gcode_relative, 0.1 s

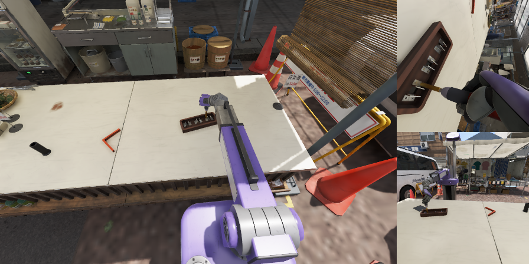R 802 37 909, 64 -30 -71, 30 94 -12, 5, tips 13 37 120, 21 63 123, 5 52 119, -13 56 120, -28 58 108. Base. Head -5 54. Camera 29 165 1653, 59 -5 -81, -9 -100 0

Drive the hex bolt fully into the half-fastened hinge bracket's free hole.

G91 G1 X0.0 Y0.0 Z0.0 A0.0 B0.0 C0.0 S0.1
